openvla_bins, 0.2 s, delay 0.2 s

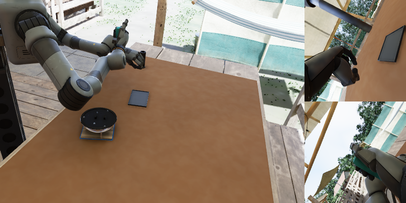R -194 -368 1231, -62 -69 38, 76 -41 50, 0, tips 71 93 78, 24 39 89, 6 29 77, -12 27 70. L -67 -186 1381, 56 66 50, -67 0 74, 1, tips 17 -34 108, 25 -59 109, 6 -43 75, -13 -40 66. Base. Camera 1478, 10 -83 -55

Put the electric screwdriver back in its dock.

130 131 123 128 131 130 0 128 128 128 128 128 128 128 128 128 128 128 128 131 133 122 128 131 130 2 128 128 128 128 128 128 128 128 128 128 128 128 128 128 146
